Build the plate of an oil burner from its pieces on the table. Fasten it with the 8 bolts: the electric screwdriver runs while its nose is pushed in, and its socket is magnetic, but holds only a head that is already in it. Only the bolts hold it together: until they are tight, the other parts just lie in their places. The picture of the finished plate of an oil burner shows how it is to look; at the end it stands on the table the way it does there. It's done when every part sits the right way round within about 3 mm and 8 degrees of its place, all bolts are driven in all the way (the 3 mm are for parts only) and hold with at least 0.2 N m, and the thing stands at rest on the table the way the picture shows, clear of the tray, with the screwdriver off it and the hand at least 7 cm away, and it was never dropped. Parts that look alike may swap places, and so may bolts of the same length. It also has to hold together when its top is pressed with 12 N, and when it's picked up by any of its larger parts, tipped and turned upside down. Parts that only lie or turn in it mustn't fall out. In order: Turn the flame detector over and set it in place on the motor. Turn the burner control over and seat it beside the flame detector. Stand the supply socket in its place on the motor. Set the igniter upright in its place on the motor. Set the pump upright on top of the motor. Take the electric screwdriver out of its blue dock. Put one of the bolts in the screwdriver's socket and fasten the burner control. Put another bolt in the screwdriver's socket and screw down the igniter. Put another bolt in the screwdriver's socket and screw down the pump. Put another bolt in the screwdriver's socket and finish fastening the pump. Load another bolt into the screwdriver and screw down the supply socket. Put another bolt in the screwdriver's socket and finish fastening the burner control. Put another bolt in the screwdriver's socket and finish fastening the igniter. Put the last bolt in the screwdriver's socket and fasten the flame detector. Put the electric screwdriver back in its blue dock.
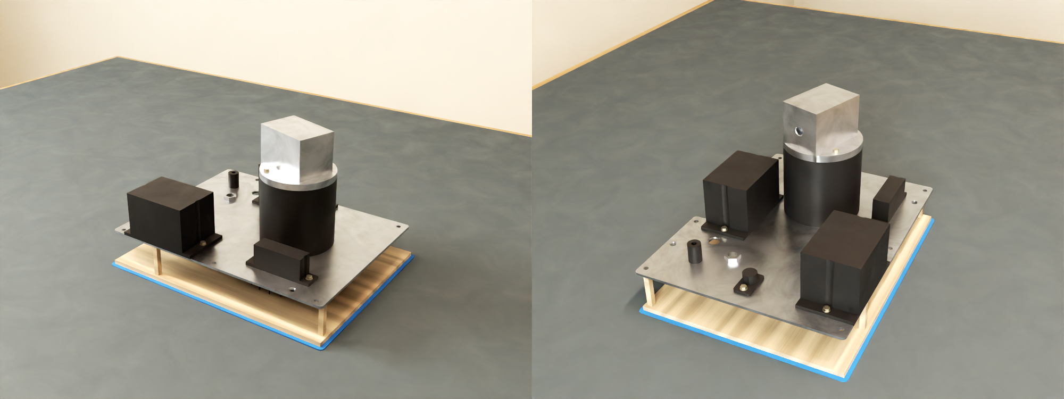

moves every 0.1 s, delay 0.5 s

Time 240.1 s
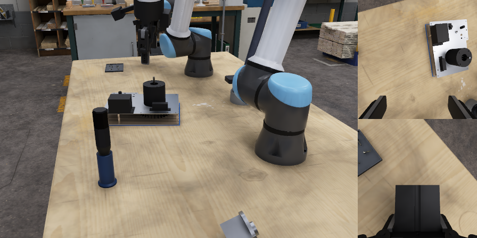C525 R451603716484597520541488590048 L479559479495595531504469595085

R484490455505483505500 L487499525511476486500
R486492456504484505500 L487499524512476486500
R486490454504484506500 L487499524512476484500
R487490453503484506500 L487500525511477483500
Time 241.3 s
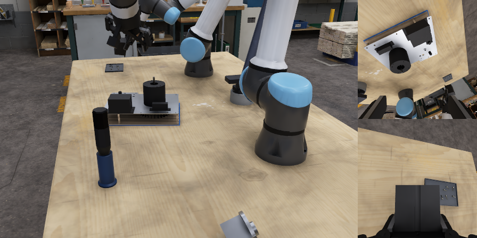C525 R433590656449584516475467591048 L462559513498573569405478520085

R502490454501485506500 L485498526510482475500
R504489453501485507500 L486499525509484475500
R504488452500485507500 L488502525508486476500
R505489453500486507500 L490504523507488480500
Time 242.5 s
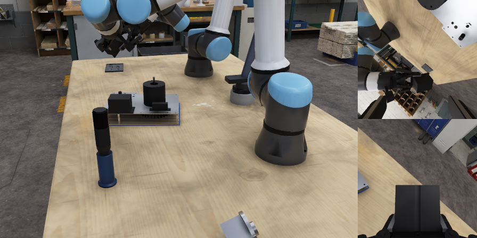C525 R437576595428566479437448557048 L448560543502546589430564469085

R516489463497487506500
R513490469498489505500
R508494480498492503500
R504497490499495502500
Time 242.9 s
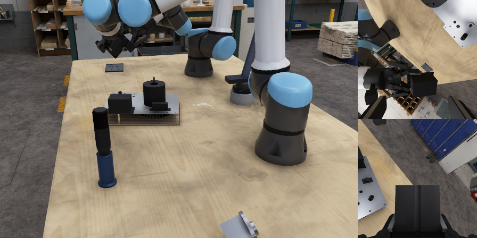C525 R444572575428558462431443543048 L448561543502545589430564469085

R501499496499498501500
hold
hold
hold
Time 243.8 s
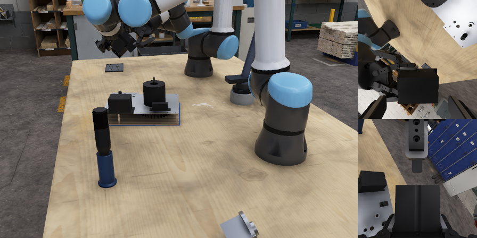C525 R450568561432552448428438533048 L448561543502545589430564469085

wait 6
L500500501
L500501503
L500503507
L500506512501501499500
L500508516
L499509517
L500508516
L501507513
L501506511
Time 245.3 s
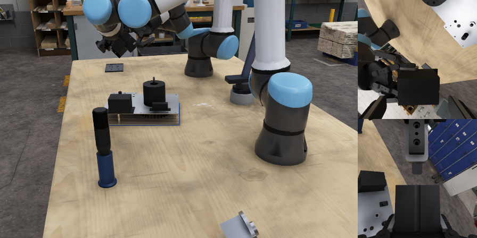C525 R450568561432552448429438533048 L448562545502545589430564469085

L501504507
L500502503500500500460
L500500501500500500460
L500500501501500500460
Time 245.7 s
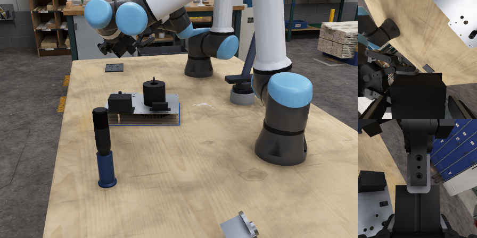C525 R450568561432552448429438533048 L448565553503545589430565470085

R500500499 L500500502501500499490
L500500501500500499490
L500499501500500500490
hold
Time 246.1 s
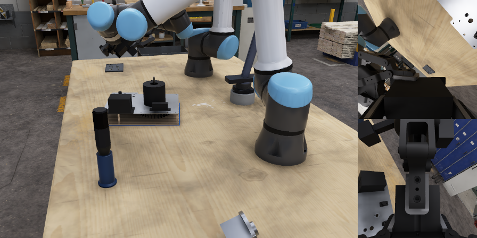C525 R450568561432552449428438533049 L448567555503545589430565470070

hold
hold
hold
hold
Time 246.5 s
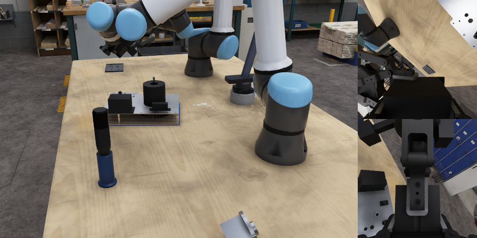C525 R450568561432552448428439533048 L448567555503545589430565470070

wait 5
R500500499500500500514
R500500499500500500511
hold
L500500500
hold
hold
hold
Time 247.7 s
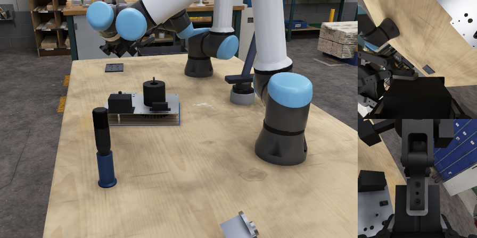C525 R450567561432552448428438533059 L448567555504545589430565470070

hold
hold
hold
hold
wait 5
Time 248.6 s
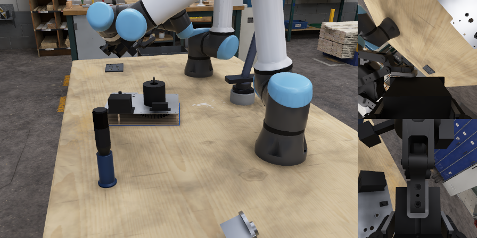C525 R450568561432552448428438533060 L448567555503544589431565470070

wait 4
R502499501
R504496503
R508493506
R513491510 L500499499
R515489516502501499500 L500498496
R514488523504502497500 L500497491499501500500
R508490530507504495500 L503501490495504501500
R502494537511506492500 L507507492489508503500
R496497541514507489500 L511515497483512505500
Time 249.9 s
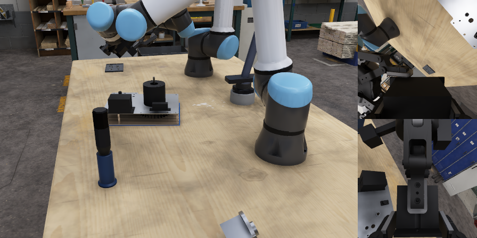C525 R452566563432552448429438533060 L448567555503544590431565470070

R493497545516508487500 L514524502478515507500
R491498548516508485500 L516530505475518509500
R489498549514508484500 L516532505474519511500
R488498549512508484500 L515532506474518512500
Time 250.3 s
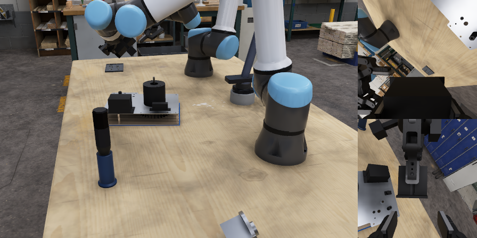C525 R457561572432557453427439532060 L448567552505547588429564470070

R489498548511508483500 L514531506474518513500
R489497548509507482500 L514531506474518514500
R490496548507507481500 L514532507475517514500
R490496548506507480500 L513530506478515514500
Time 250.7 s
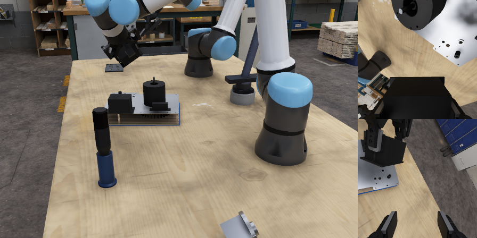C525 R454561594442578477419448527060 L455578553517576563415544471070

R489496549504507480500 L511529504481513513500
R490497547503507481500 L509526503487509509500
R491498542501506483500 L505523502493505505500
R493499532501504487500 L502517501497502503500
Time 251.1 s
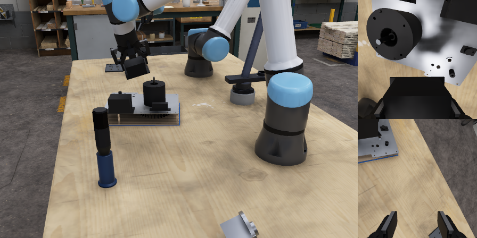C525 R450559615463593494411466531060 L461592555513596526403517484070

R495500521501503491500 L502511501
R497500511501502495500 L501504501
hold
R499500501
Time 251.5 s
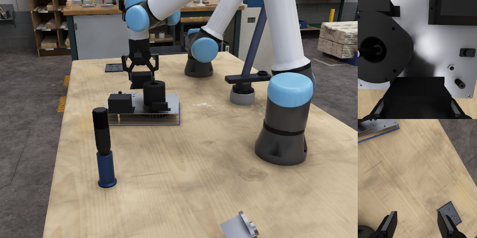C525 R447558633486599500408487538060 L464603557501600502400501497070

hold
hold
hold
hold
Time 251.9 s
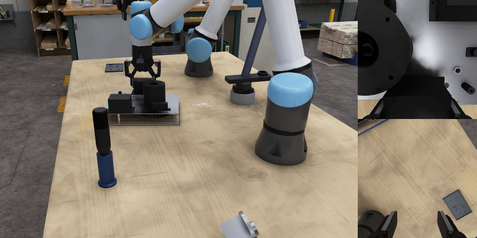C525 R445557643500600500409500542060 L465608557498600500400498499070

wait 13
L500500500
L500501500
L500502499
L500503499
L500504499500500499500
L501504499
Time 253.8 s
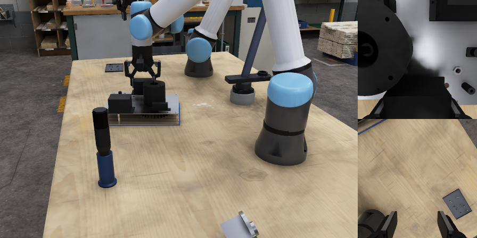C525 R445557643501600501409500542060 L465609557498600500400498499070

L500504499
L500504500
L500504500
L500503500
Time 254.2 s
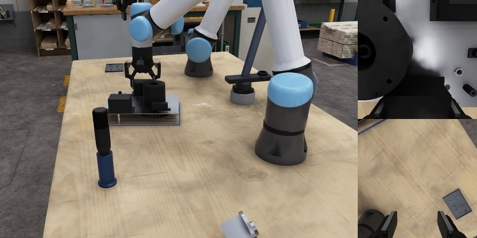C525 R445557643501600501409500542060 L465610557499600500400499499070

L500503500
hold
L500503500500500500500
hold
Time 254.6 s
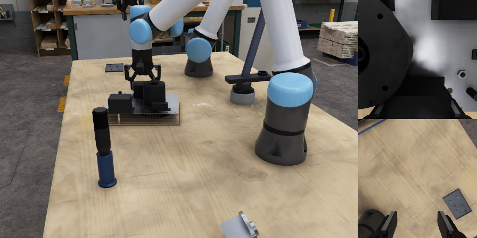C525 R445557643501600501409500542060 L465612557499600500400499499070

hold
hold
hold
hold
L500501500
L500501500500500500514
L500501500500500500510
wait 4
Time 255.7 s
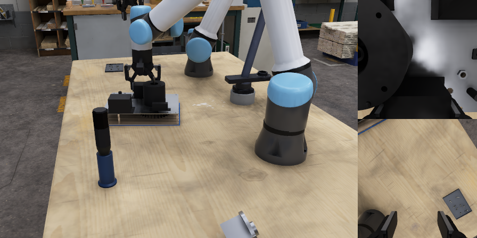C525 R445557643501600501409500542060 L465612557499600500400499499070

hold
hold
hold
hold
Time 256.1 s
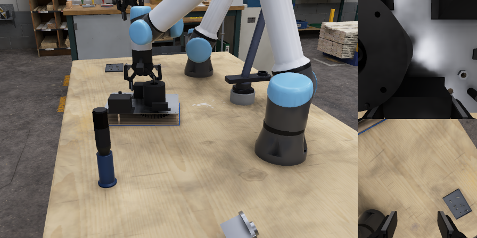C525 R445557643501600501409500542060 L465612557499600500400499499080

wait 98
L500498500
L501494500
L501488500
L500480501
L499471500
L500464499
L501462496499499499500
L501464491499497499500
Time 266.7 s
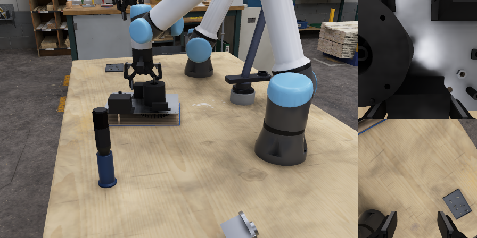C525 R445557643501600501409500542060 L466610557499600500400499499080

L504473481498494499500
L509485471496491498500
L511493463495488497500
L512498456494486496500
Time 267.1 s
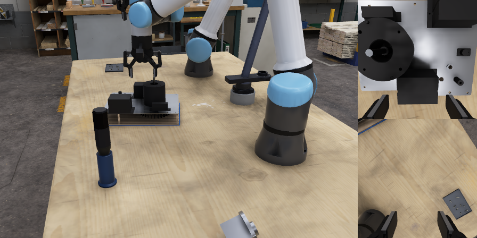C525 R445557643501600501409500542060 L466595556499600499400499499080

L513499451493486496500
L514499451493486495500
L515499451493485495500
L514499451493486496500
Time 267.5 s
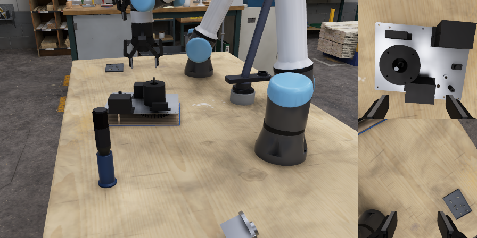C525 R445558643501600501409500542060 L469587544502600495401501486080

L514500452493486496500
L514501453494486495500
L513501453494486495500
L513501451494486495500
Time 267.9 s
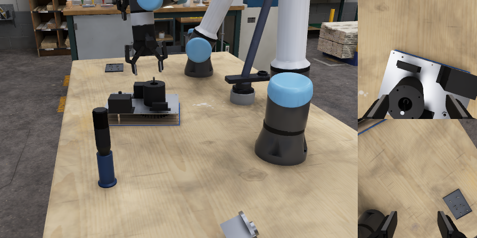C525 R445558643501600501409500542060 L475587523510599488407505464080

L513500451494487494500
L513498451494487494500
L513497452494486495500
L513497453494487495500
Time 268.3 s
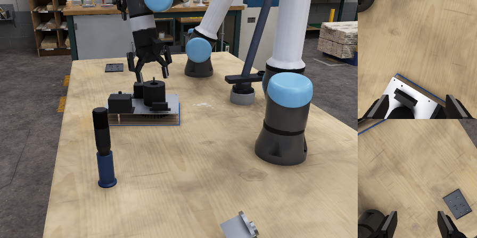C525 R445557643501600501409500542060 L481587502519597483417507445080

L514499452494487494500
L516499453494487493500
L515499453495487494500
L513499454495488494500
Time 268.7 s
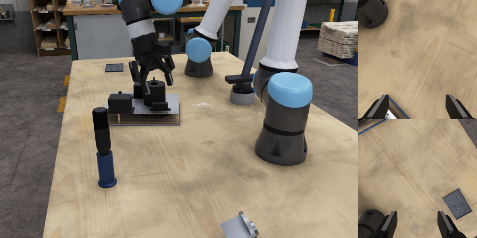C525 R445557643501600501409500542060 L486586483529594481429508430080

L512499454495488493500
L511499455495488494500
L512499455496488494500
L515499454496488493500
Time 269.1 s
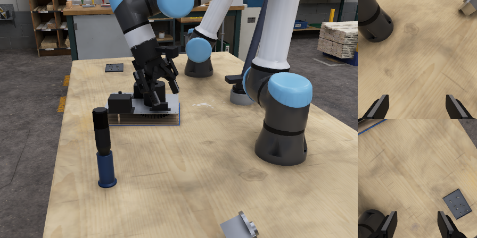C525 R445557643501600501409500542060 L494586460542589482447508416080

L516500452496488493500
L514500451496488493500
L512501452496489493500
L512502453497489493500
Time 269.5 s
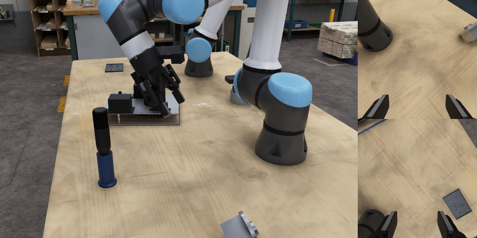C525 R445557643501600501409500542060 L499585440552584486464507407080

L513502453497489493500
L513502454497489493500
L513502453498489493500
L512501451498490493500
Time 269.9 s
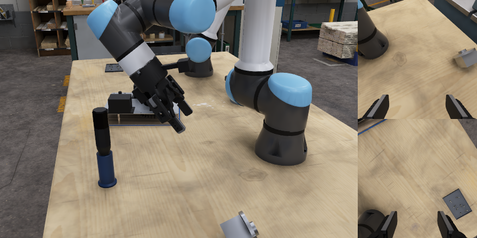C525 R445557643501600501409500542060 L506585420562578493483505402080

L512501450498490493500
L513501451499490493500
L513505456499491494500
L511511463499492494500
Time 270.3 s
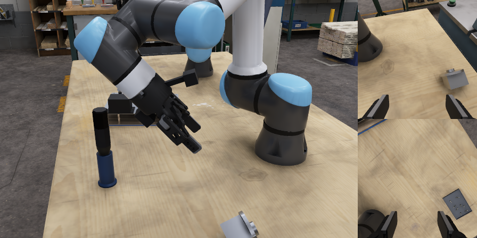C525 R445557643501600501409500542060 L512586399570571503501503400080

L508521473499494495500
L505533485499497497500
L502541492
L501545495500500500500
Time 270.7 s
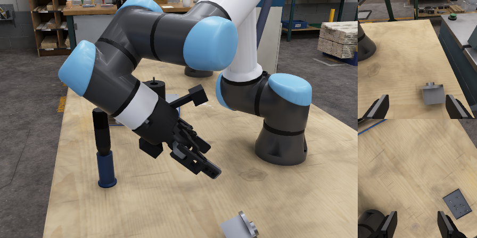C525 R445557643501600501409500542060 L517586380575565512515501401080

L502541498
L503534501
L504523502
L504514502
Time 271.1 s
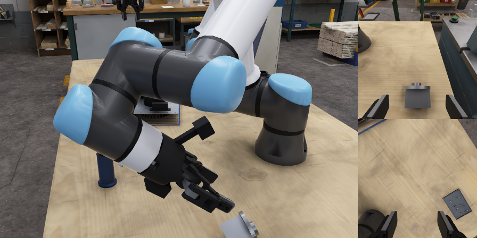C525 R445557643501600501409500542060 L520600370577561518523499403080

L503507502
hold
L500500500
hold
